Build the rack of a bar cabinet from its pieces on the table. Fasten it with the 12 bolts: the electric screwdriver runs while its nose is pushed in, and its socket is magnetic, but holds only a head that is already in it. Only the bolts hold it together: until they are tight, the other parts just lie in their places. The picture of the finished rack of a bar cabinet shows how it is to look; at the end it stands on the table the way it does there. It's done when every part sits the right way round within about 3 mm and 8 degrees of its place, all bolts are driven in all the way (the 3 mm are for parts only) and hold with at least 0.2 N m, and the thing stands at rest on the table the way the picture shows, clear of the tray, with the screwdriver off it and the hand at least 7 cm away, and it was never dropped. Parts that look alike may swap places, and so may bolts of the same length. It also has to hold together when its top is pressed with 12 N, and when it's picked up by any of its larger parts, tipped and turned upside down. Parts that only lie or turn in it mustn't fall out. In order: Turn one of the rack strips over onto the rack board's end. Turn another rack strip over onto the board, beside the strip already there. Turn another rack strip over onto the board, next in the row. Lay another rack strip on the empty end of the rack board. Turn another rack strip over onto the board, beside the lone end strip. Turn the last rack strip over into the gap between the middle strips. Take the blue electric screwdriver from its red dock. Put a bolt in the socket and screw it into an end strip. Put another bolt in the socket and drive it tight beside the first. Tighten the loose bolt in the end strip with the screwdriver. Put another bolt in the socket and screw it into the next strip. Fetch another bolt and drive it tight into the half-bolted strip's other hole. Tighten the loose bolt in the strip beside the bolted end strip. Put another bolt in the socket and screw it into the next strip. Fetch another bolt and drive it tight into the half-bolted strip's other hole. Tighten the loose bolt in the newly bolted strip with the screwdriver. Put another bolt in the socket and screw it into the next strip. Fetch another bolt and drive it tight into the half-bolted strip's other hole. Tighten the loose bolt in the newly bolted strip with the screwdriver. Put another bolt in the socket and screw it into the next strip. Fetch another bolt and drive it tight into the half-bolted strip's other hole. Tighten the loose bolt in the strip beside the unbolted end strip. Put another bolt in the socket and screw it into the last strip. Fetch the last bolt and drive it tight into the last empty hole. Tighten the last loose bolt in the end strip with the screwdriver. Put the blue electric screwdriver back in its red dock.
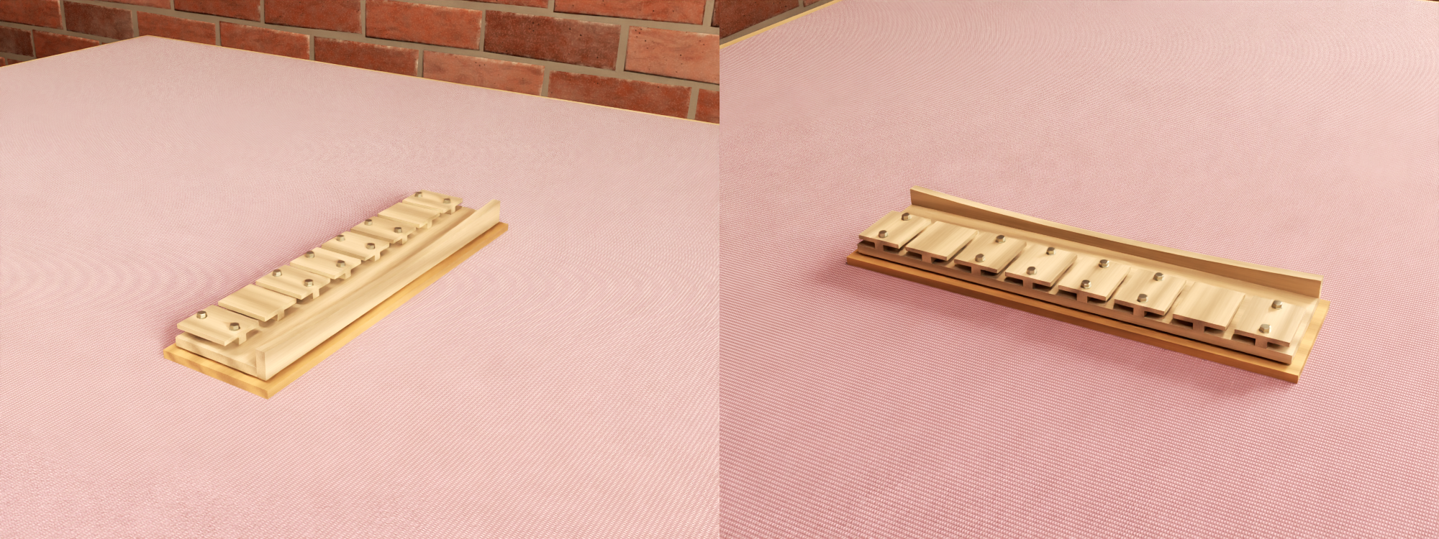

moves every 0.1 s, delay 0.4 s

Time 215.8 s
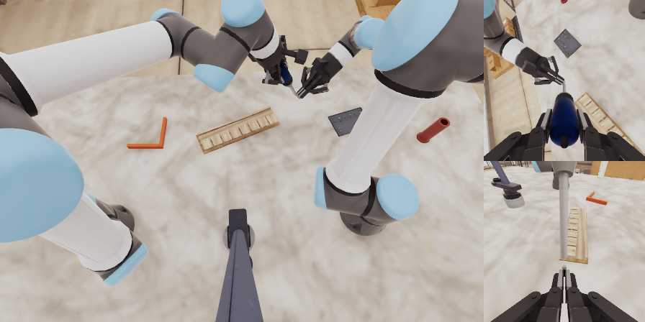C566 R553684399434561456444500583002 L529641383541587528473540413036

L500502501
L501502501
L502503501
L503505502
L503506502
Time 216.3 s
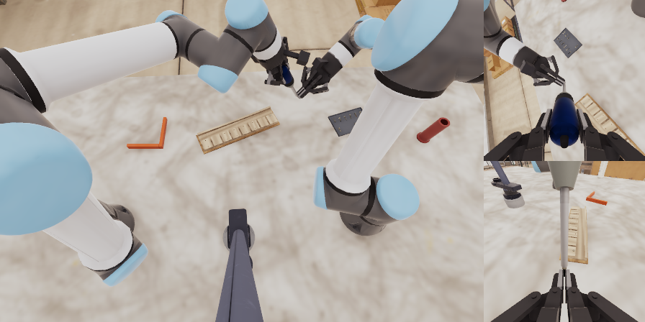C566 R553684399434561456444500583002 L530643385541587527473540413036

hold
L501504501
hold
hold
L500500499
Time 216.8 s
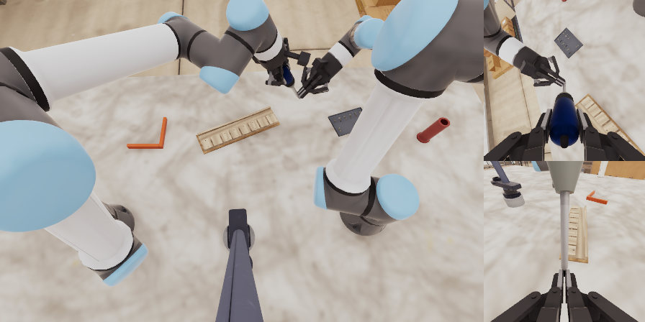C566 R553685399435562456444500583003 L531645385541587527473540412036

L498497499
hold
L499499500
hold
L500499500
